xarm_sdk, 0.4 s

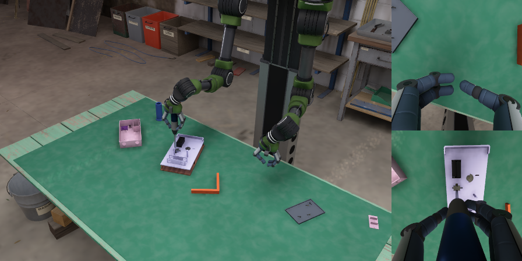R 538 -211 205, -1 0 -100, -50 87 0, 26, tips 0 -21 144, 12 23 146, -12 20 146. L 404 259 133, 0 -1 -100, 34 -94 1, 8, tips 0 13 130, 12 -12 131, -12 -12 131. Base. Camera 1633 965 1231, -61 -57 -55, -68 73 -1
right.set_servo_cartesian([538.0, -211.2, 205.1, 179.9, -0.5, -149.9])
right.set_gripper_position(173)
right.move_thumb(0.0, -21.0, 143.9)
right.move_index(11.5, 23.0, 146.0)
right.move_middle(-11.5, 20.5, 145.8)
left.set_servo_cartesian([404.5, 259.1, 132.7, 179.5, 0.1, 19.8])
left.set_gripper_position(56)
left.move_thumb(0.0, 13.5, 129.7)
left.move_index(11.5, -12.3, 130.8)
left.move_middle(-11.5, -11.7, 130.7)
base.move(0.0, 0.0, 0.0)

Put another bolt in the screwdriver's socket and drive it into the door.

right.set_servo_cartesian([536.7, -210.8, 199.6, 179.9, -0.4, -149.9])
right.set_gripper_position(74)
right.move_thumb(0.0, -3.0, 136.6)
right.move_index(11.5, 5.1, 139.9)
right.move_middle(-11.5, 6.7, 141.6)
left.set_servo_cartesian([404.4, 259.4, 132.7, 179.5, 0.1, 19.8])
left.move_thumb(0.0, 13.3, 129.7)
left.move_index(11.5, -12.8, 131.0)
left.move_middle(-11.5, -11.3, 130.6)
base.move(0.1, -0.1, 0.0)
